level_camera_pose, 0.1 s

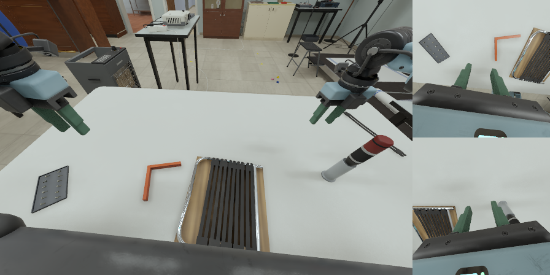R 384 309 340, 0 100 1, 100 0 4, 44. L -304 222 220, 0 100 0, 98 0 -19, 43. Base. Head 5 50. Camera 510, 0 76 65, 100 0 0
R596577335500600501600500504044 L424556305500600500598500481043 B500500500 E500500

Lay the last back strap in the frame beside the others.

R599580337500600501596500473044
